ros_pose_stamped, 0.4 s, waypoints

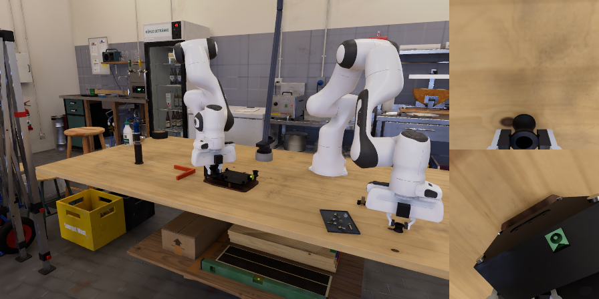R 473 -60 822, 1 0 -100, -82 57 -1, 27. L 547 647 785, 0 0 -100, 2 100 0, 27. Camera 1516 540 1229, -86 -45 -25, -47 88 0
right_pose: {position: {x: 0.4734, y: -0.0599, z: 0.8224}, orientation: {x: -0.463, y: 0.886, z: -0.003, w: 0.002}}
right_gripper: {position: 0.0267}
left_pose: {position: {x: 0.5472, y: 0.6468, z: 0.7851}, orientation: {x: -0.012, y: -1.000, z: 0.000, w: 0.002}}
left_gripper: {position: 0.0266}

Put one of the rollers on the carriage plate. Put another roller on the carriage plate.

right_pose: {position: {x: 0.4743, y: -0.0598, z: 0.8223}, orientation: {x: -0.463, y: 0.886, z: -0.003, w: 0.002}}
right_gripper: {position: 0.0417}
left_pose: {position: {x: 0.5474, y: 0.6468, z: 0.7851}, orientation: {x: -0.012, y: -1.000, z: 0.000, w: 0.002}}
left_gripper: {position: 0.0000}
